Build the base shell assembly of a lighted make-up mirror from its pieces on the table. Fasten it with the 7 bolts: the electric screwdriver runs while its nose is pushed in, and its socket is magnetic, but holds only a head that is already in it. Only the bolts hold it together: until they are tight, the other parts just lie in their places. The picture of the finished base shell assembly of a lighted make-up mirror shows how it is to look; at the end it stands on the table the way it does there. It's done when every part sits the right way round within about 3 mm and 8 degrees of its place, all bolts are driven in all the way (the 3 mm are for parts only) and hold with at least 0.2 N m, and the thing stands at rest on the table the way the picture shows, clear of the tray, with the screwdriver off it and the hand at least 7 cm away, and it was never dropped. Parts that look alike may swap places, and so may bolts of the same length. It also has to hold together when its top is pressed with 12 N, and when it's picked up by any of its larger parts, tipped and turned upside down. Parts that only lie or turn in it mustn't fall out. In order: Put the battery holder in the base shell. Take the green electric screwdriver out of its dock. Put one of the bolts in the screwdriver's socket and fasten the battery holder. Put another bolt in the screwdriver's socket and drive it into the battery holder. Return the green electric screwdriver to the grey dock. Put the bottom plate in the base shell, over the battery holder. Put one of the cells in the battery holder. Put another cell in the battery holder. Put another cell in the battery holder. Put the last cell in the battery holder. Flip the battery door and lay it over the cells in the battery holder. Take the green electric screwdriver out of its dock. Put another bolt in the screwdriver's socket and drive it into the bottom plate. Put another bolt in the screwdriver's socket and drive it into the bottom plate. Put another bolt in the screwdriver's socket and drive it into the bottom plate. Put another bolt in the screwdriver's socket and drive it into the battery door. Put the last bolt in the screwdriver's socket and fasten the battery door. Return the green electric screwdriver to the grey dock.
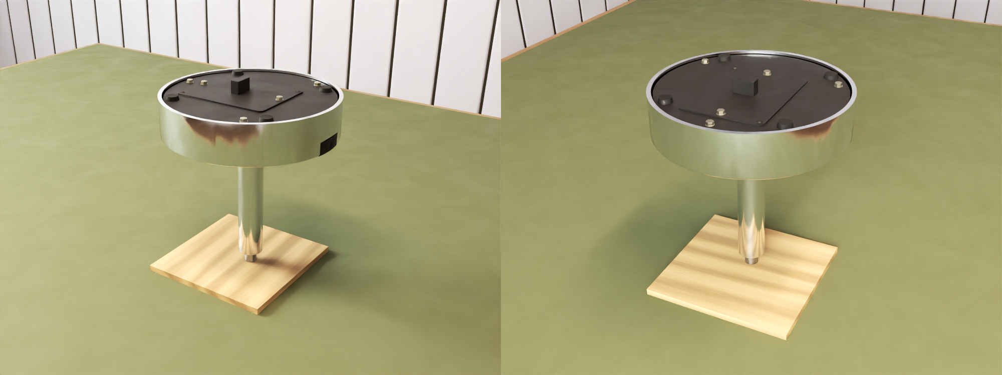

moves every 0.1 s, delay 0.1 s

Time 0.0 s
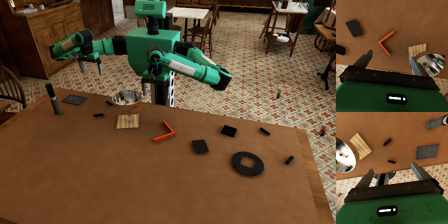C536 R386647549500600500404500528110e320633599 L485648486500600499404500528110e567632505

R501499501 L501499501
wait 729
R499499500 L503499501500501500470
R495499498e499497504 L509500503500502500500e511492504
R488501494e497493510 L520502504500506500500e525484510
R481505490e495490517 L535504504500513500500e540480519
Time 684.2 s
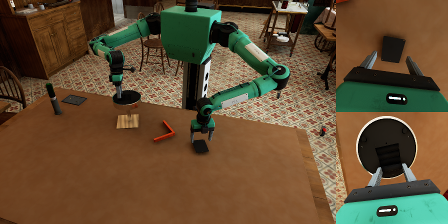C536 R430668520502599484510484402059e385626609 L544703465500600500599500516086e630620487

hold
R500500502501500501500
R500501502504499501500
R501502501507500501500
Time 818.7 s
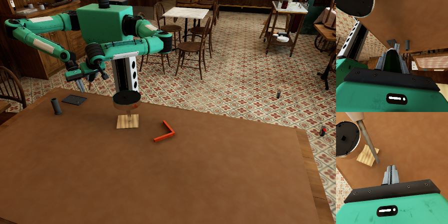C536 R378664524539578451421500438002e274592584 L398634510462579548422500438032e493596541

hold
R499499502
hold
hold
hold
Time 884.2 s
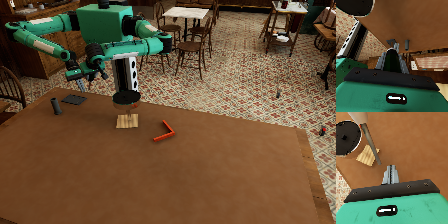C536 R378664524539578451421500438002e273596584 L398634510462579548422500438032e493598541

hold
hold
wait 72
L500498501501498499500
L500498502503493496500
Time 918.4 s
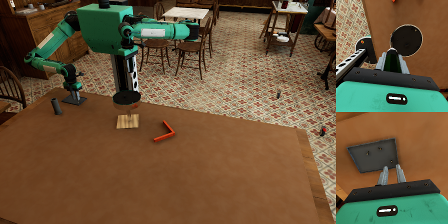C536 R341706570500600500595500468024e262656618 L446635536500600501448501415032e531591573

L499498501
L499498501
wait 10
L499499502
L500501503
L500502503
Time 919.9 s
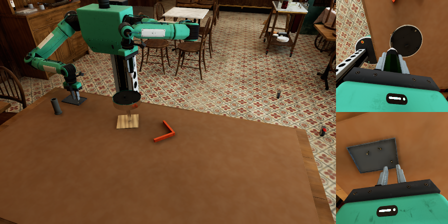C536 R341706570500600500595500468024e262656618 L446636536500600501448501415032e531592574

hold
hold
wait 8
L499499501
L499500500
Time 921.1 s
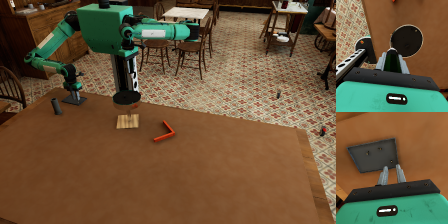C536 R341706570500600500595500468024e262656618 L446637537500600500448500415032e531592574

L499502500
L499503501
L499504502
L499504502
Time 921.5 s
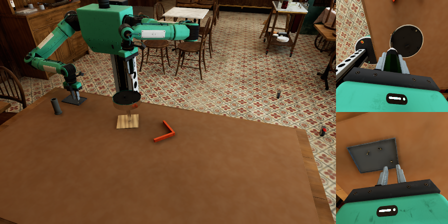C536 R341706570500600500595500468024e262655618 L446638536500600501448501415032e531592573

L500504501
L500504501
L500504501
hold
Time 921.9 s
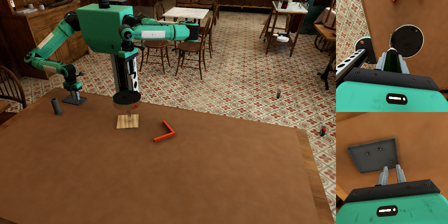C536 R341706570500600500595500468024e262656618 L446638536500600501448501415032e531592573

L500504501
hold
hold
L499504501
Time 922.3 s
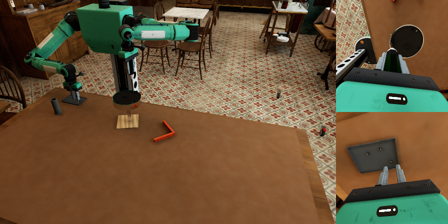C536 R341706570500600500595500468024e262656618 L446638536500600501448501415032e531592573

hold
L500504501
hold
hold
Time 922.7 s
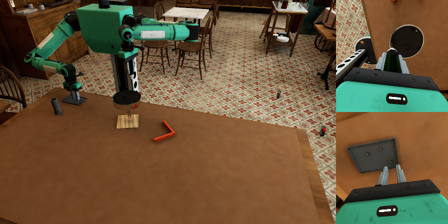C536 R341706570500600500595500468024e262656618 L446639536500600501448501415032e531592573

hold
hold
hold
L500504501
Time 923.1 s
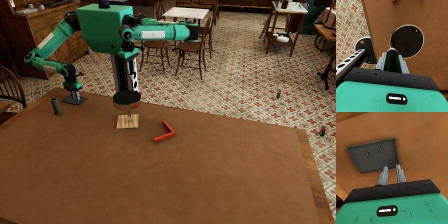C536 R341706570500600500595500468024e262656618 L446639536500600501448501415032e531593573

hold
hold
hold
hold
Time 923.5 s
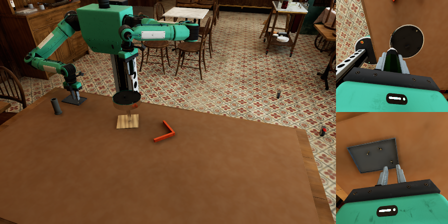C536 R341706570500600500595500468024e262656618 L446639536500600501448501415032e531593573

hold
hold
hold
hold
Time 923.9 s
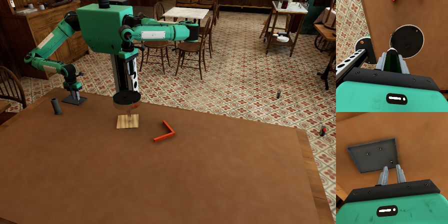C536 R341706570500600500595500468024e262656618 L446639536500600501448501415032e531593573

L499503501
hold
hold
L499504502
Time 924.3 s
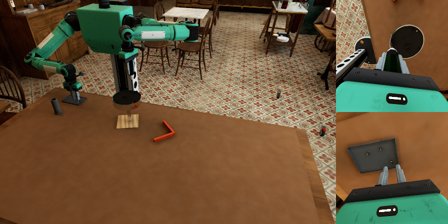C536 R341706570500600500595500468024e262656618 L446639536500600501449501414032e531593573

hold
hold
hold
hold
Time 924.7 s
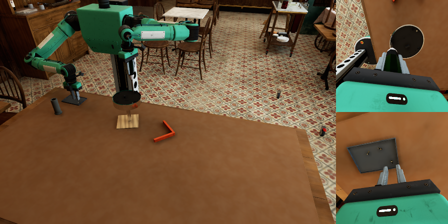C536 R341706570500600500595500468024e262656618 L446639536501600500448501414032e531593573

hold
hold
hold
hold
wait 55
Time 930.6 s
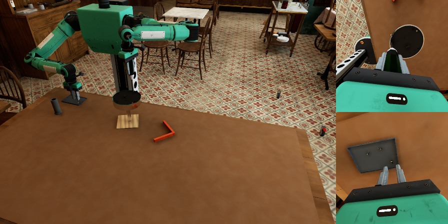C536 R341706570500600500595500468024e262656618 L446639536501600500448501415032e531593573

hold
hold
hold
hold
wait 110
